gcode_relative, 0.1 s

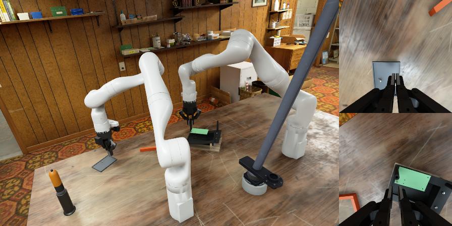R 456 28 127, 5 -2 -100, -50 -87 -1, 12. L 525 499 66, -1 -2 -100, -87 -49 2, 2. Camera -446 567 708, 82 -37 -44, -45 -89 -9

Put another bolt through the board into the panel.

T1 G91 G1 X0.6 Y3.7 Z5.7 A2.6 B2.2 C5.5 S12.1
T2 G91 G1 X-5.5 Y-8.4 Z8.3 A-1.0 B-0.1 C-5.9 S0.0
